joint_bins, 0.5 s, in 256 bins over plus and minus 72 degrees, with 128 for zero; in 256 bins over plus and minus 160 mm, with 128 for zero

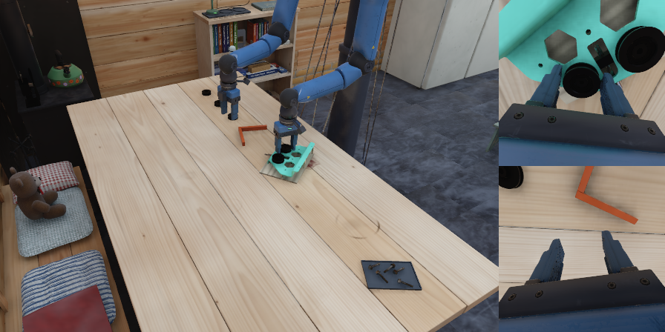R joints -19 14 74 0 -88 5, 497 -74 107, 0 1 -100, -24 97 1, 58. L joints -5 -7 87 0 -80 -92, 374 188 43, 0 0 -100, 99 -13 0, 58. Torso joints 819. Base. Camera 1119 1223 891, -39 -70 -60, -88 48 1

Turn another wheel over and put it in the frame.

133 121 134 128 129 130 172 128 126 136 128 122 128 156 128 128 128 128
